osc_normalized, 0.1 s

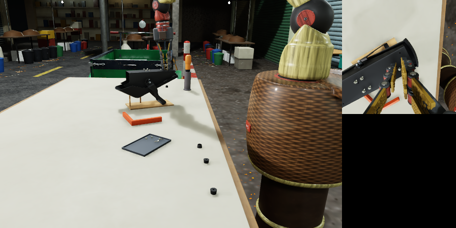R 522 -408 192, -9 3 -100, -99 5 9, 11. Base. Camera 467 969 400, 2 -95 -31, -100 -2 1

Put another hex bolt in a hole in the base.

[0.000, 0.000, 0.000, 0.000, 0.000, 0.000, 0.69, 0.000, 0.000, 0.000]
